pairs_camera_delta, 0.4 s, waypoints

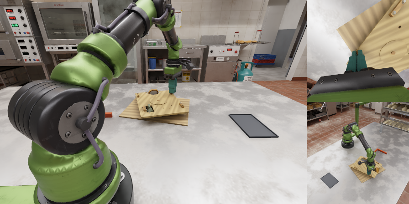R 97 -60 725, 2 91 42, -54 36 -76, 6. Camera 314, -1 -90 -43

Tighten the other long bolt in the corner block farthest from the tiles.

position x=-3 y=+1 z=-2 rotation rx=+0.5 ry=+33.4 rz=+15.7 grip=-2
